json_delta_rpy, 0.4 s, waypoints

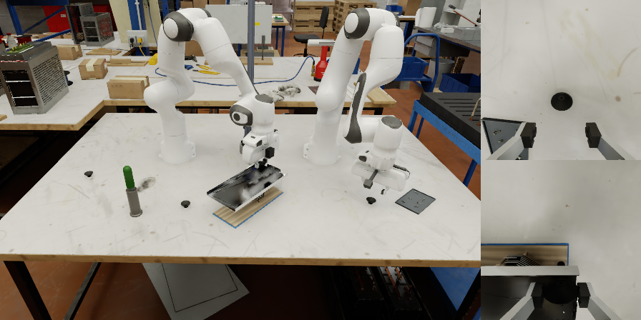R 294 47 111, 0 0 -100, -75 67 0, 37. L 419 483 75, 0 0 -100, -66 -76 0, 58. Camera 1457 -22 805, -86 -1 -51, -2 100 0

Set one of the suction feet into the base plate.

{"right": {"position": {"x": 0.0, "y": 0.0, "z": -1.3}, "grip": 0.61}, "left": {"position": {"x": 0.1, "y": -0.2, "z": 0.0}}}
